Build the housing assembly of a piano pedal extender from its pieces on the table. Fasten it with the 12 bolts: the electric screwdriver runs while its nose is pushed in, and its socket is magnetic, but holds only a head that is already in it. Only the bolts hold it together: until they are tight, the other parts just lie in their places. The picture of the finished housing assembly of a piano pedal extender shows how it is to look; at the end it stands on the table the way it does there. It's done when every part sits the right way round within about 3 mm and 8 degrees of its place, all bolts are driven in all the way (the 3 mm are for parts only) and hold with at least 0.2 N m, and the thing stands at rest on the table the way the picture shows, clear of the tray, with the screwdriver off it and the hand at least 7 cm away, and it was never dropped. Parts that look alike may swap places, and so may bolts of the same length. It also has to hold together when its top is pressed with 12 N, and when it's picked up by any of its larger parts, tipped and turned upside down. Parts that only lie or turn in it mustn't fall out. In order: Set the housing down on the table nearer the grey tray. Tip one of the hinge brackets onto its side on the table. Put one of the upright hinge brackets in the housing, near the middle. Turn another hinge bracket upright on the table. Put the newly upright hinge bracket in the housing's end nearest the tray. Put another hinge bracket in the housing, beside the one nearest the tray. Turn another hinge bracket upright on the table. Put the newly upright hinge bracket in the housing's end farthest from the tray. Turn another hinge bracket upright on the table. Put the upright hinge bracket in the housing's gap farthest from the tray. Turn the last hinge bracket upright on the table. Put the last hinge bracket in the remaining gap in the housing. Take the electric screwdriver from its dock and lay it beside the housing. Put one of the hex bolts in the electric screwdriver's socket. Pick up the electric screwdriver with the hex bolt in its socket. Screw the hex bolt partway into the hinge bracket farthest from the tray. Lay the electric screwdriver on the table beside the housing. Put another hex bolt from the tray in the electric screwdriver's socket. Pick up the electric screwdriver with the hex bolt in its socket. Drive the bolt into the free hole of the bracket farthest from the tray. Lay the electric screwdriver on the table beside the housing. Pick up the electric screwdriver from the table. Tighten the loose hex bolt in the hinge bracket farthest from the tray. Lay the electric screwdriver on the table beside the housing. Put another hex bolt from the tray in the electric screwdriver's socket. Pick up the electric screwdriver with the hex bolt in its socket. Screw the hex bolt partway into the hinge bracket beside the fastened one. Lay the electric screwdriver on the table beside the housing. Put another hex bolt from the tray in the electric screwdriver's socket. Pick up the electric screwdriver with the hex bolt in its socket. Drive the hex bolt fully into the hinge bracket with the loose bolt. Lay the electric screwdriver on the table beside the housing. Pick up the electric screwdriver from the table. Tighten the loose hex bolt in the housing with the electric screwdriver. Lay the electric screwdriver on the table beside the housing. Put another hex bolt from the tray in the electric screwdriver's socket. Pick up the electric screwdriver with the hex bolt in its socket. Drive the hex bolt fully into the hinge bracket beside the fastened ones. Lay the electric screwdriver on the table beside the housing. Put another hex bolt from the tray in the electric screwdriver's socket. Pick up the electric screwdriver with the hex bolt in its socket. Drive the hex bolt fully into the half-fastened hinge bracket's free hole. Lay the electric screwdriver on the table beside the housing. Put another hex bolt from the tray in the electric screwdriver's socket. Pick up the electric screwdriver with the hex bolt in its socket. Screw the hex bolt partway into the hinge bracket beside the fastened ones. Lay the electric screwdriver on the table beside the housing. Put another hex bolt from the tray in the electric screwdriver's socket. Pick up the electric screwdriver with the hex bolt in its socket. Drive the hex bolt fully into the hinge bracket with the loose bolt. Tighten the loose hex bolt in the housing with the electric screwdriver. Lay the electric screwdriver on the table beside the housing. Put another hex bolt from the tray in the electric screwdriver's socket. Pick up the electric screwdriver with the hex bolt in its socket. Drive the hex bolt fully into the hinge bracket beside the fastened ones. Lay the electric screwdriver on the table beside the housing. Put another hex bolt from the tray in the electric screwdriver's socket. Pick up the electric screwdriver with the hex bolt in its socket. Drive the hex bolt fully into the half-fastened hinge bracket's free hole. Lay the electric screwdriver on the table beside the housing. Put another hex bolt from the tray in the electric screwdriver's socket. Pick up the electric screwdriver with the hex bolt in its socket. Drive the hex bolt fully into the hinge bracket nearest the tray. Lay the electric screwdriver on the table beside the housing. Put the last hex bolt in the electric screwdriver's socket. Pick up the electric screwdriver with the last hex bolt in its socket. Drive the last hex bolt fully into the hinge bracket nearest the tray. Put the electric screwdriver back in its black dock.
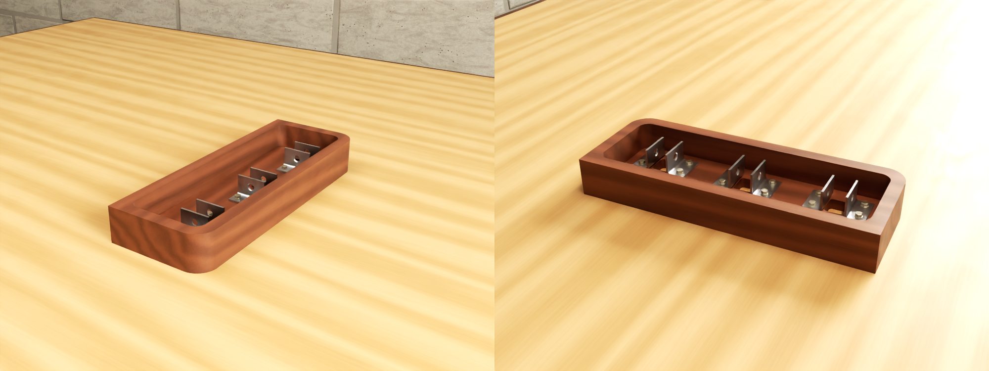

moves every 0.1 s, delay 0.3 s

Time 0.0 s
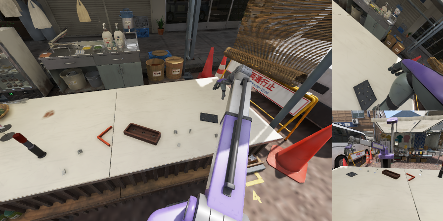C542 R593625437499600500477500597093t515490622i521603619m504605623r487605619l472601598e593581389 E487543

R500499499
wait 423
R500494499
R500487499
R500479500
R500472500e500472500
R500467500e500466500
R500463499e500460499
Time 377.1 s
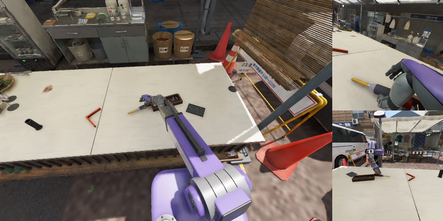C554 R450704413454589497457480588054t515513622i521582623m504582623r487582620l472583606e497659369 E495554

Rm501482480r503471470l507464468
Rt500495499l504481472
Rm500496493l503494486
Rr500499497l502498496
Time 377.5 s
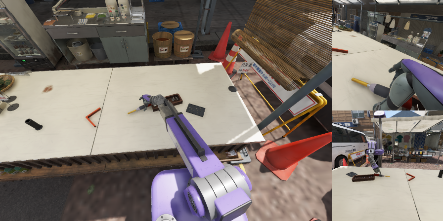C554 R450704413454589497457480588064t515493623i516601619m506542596r489540595l478544595e497659369 E495554

Rr501498494l501500496
Rt500501500i500499500
R493500498500501498500t500505500i500496501
R483501495500502496500t500508500i500493502r500499498
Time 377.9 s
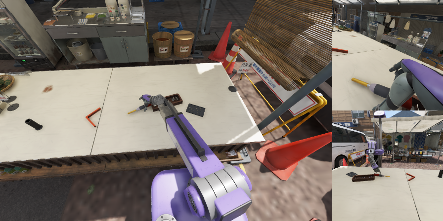C554 R450704413454589497457480588065t515490622i516603619m506537588r491533583l482533574e497659369 E495554

R471504491500504492500t500510500i499491503
R464508488500505488500t500510499i499491502
R460512486500507485500t500510495i499490495
R459516486500508483500t500512488i500489490
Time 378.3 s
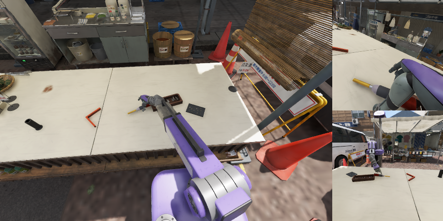C554 R446705412457590498458482589057t515496622i516598620m506537587r491532579l482533571e493658368 E495554

R459518486500509483500t500510487i501489485
R460520487499509482500t501510489i502490488
R463521489499508484500t501509493i502490493
R466521491499507486500t502510495i502490497
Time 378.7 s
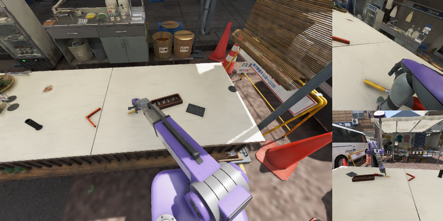C554 R432711407476597500463491593035t515510615i515584615m506537587r491532578l482533570e474658363 E495554

R473520493499505490500t501510497i501491499
R481518494499503493500t501511498i501491499
R490513496t501510499i501491499
Rt500508500i500495500
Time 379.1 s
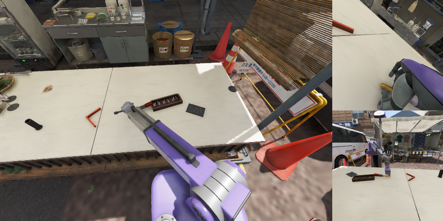C554 R419719403496600500472499596018t517522605i517572606m506536587r491532578l482533570e451661359 E495554

R500500499t500505500i500495499
Rt500499500i500498499l501500500
Rt500499498i501492496m500499498r500499497l501499498
Rt501508495i503486492m501498496r500499496l501499496
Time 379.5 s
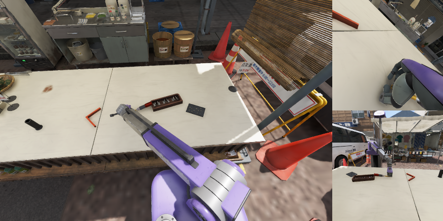C554 R415724402500600499474501596002t517533604i518564605m506536587r491532578l482533570e443665359 E495554

Rt502515492i504482489m501498496r500499496l501499496
Rt502513494i502490494m500498496r500499496l502499496
Rt499497503i498510506m500502503r500501503l500501502
Ri498510506m500501503r500501503l500501502
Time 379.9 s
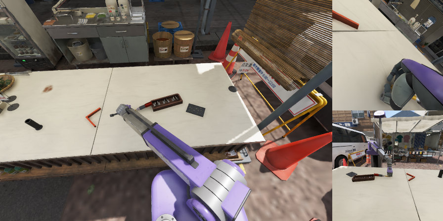C554 R415724401500600499473501596000t518537601i521553600m506535584r491531576l482532568e443665359 E495554

Rl499501504
Rt500497502m500501502l500500503
Rl500500503
hold
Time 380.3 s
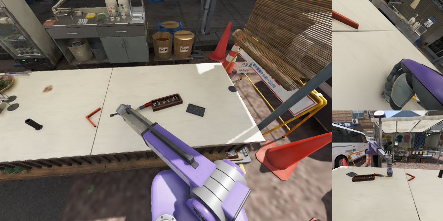C554 R415724402500600499473501596000t517538602i519558603m507536585r491531577l482532568e443665359 E495554

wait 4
R501500499
R500502498500501500500
R499505497
R499506498
R500505499
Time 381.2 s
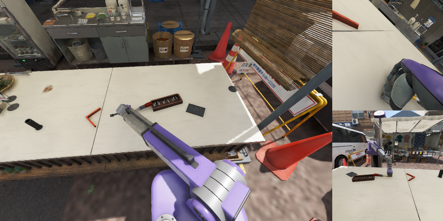C554 R415724401500600499473501596000t518536604i519560604m507536587r492532578l482532570e443665359 E495554

hold
hold
hold
hold
Rt500500501i499501502
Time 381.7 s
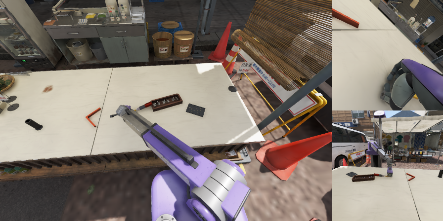C554 R414725401500600500474500597000t517536604i519559604m507537587r492532578l482532570e442667358 E495554

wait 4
Ri499501503
hold
R501502499i499502503
R504493499
R508481499
R521470501
R535466502i500499499
R549470504i500499498
R556475505
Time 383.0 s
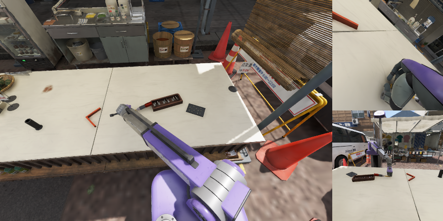C554 R416721401500600499474501597000t517536604i518561606m507537587r492532578l482532570e443664358 E495554

R560482505500499500500
R560485505
R560487505
R559489505
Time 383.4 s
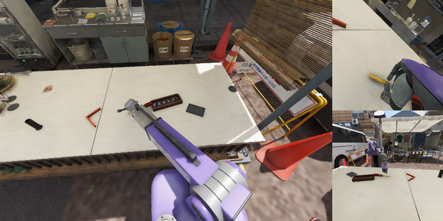C554 R434711403500600499474501597000t518536605i519560605m507537587r492532578l482532570e458654358 E495554

R558490504500499500500
R559491503
R559492504
R559493505
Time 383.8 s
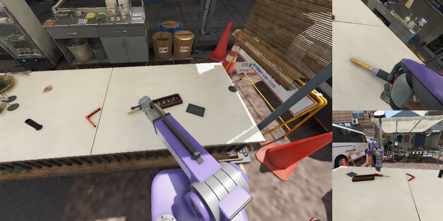C554 R456706405499600499473500596000t518536605i519560604m507537587r492532578l482532570e478650358 E495554

R560494506500499499500
R560495506
R562497506
R562498506
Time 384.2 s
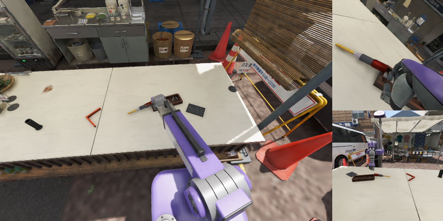C554 R478704406499600499472500596000t518536605i519560604m507537587r492532578l482532570e497647358 E495554

R562498506500499500500
R561498505
R559498503
R559499502
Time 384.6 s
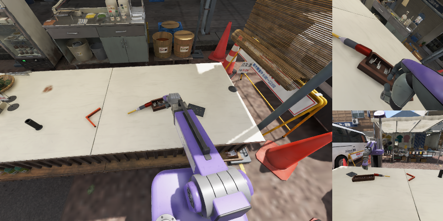C554 R501703409499600499471500596000t518536605i519560604m507537587r492532578l482532570e516646359 E495554

R560499503
R561500504500499499500
R562500505
R561500505
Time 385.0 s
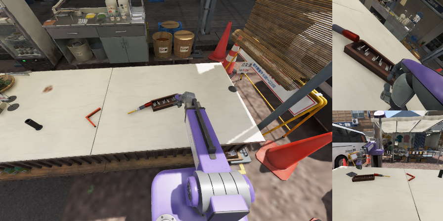C554 R523702410498600500470500595000t518536605i519560604m507537587r492532578l482532570e534646360 E495554

R559500506
R558502506
R558504506500499500500
R558505505
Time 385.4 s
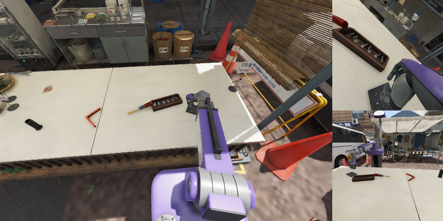C554 R546702412498600500468500595000t518536605i519560604m507537587r492532578l482532570e553646363 E495554

R553505504
R546506503500500499500
R534508502
R523510501
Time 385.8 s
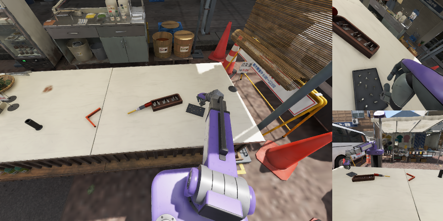C554 R568704415498600500467499595000t518536605i519560604m507537587r492532578l482532570e571648366 E495554

R512507500
hold
hold
R500499499
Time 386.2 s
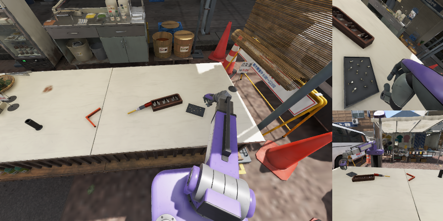C554 R580707416498600500467499595000t518536605i519560604m507537587r492532578l482532570e583650368 E495554

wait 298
R499500499500502500500
R497501497500509500500
R495502495500517500500
R493502494500525500500
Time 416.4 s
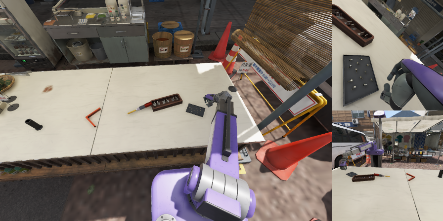C554 R581708416499600500467500595000t518536605i519560604m507537587r492532578l482532570e584651368 E495554

R492503494500530500500
R492505494500534500500
R493506495500536499500
R494505496500537499500
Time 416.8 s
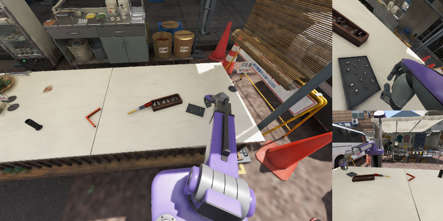C554 R579709414498600500486500599000t518536605i519560604m507537587r492532578l482532570e578652365 E495554

R494505496500537499500
R494505496500537499500
R495505496500536499500
R497505496500536499500
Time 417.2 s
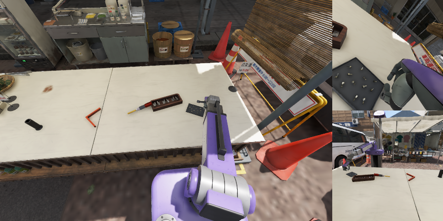C554 R577711412498600499532501595000t518536605i519560604m507537587r492532578l482532570e566653362 E495554

R498506496500537499500
R498506497500537499500
R497506498499537499500
R496506497499537500500
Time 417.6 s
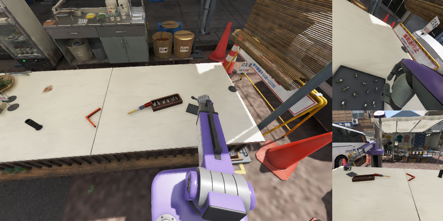C554 R575713411498600500572501570000t518536605i519560604m507537587r492532578l482532570e554655365 E495554

R496506497499537500500
R495506496499538500500
R495506496499538500500
R495505496499537500500
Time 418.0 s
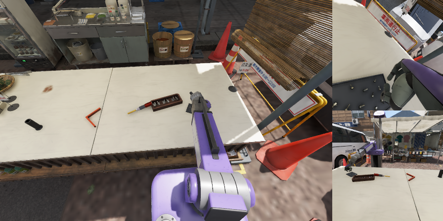C554 R573716410499600500596501529000t518536605i519560604m507537587r492532578l482532570e547657374 E495554

R495505496499535500500
R496506496499532500500
R495507496499527501500
R496507497499520501500
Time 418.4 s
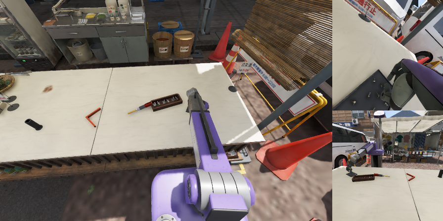C554 R571718408499600501598501481000t518536605i519560604m507537587r492532578l482532570e543660385 E495554

R496506498499512501500
hold
R499501499499502500500
hold
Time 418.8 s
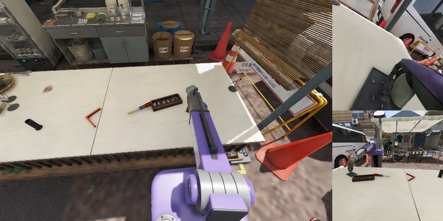C554 R569720407500600500585501447000t518536605i519560604m507537587r492532578l482532570e543662394 E495554

hold
hold
hold
hold
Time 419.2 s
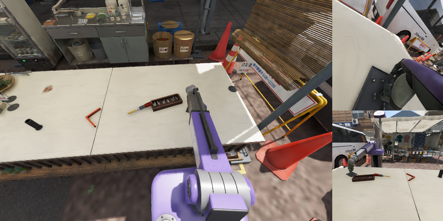C554 R569721407500600499582500443000t518536605i519560604m507537587r492532578l482532570e543663396 E495554

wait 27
R503500501
R506501504
R508502507
R509503508501501501500
R507504506
R504505502
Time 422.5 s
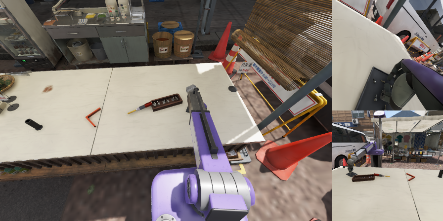C554 R570722408500600499582500443000t518536605i519560604m507537587r492532578l482532570e544664397 E495554

R501505500
R501505499
hold
hold
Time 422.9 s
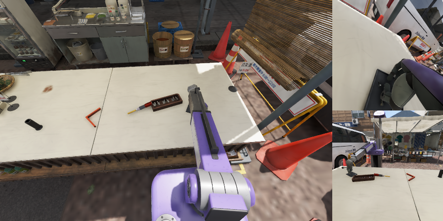C554 R572724410499600500581501442000t518536605i519560604m507537587r492532578l482532570e546665399 E495554

hold
R500501500
Rt500500499i500501501
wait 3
Rt500500501
Ri499501502
hold
Rt500501500i500500501
Rt500502499i500499500
Rt501505497i501496498m500499497r500499497l501500498
Rt501506496i501494497m500498496r500499496l501499496
Rt501504498i501496498m500498496r500499496l502499496
Rt500504499i500497499m500498496r500499496l502499496
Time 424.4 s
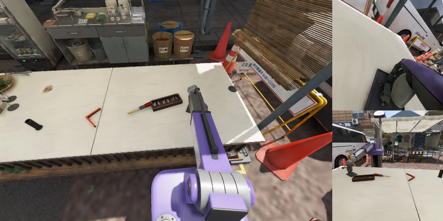C554 R572725410499600500581501442000t517536604i519559604m507537587r492532578l482532570e546666399 E495554

Rm500498496r500499496l502500496
Rt500503499i501497499m500498496r500499496l501499496
R500500499t500503499m500499496r500499496l501499496
Rt501504498i501496498m500499496r500499496l500499496
